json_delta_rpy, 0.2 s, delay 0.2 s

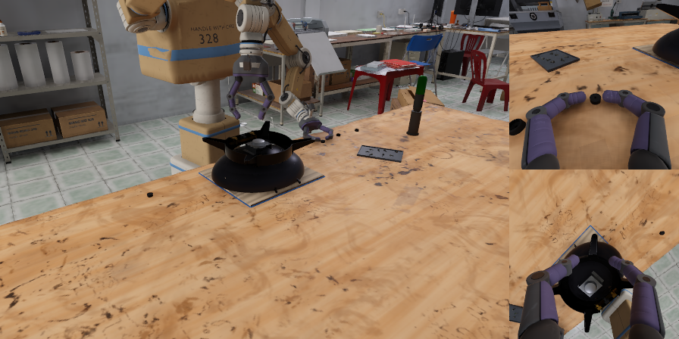R 465 -248 237, 12 -19 -97, -83 -56 1, 46, tips 0 -31 146, 0 31 147. L 403 225 11, 88 -41 -24, -42 -91 0, 22, tips 0 20 130, 0 -19 131. Base. Camera 1138 -950 542, -61 66 -43, 73 68 0

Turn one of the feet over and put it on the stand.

{"left": {"position": {"x": 0.1, "y": 0.0, "z": -2.2}}}
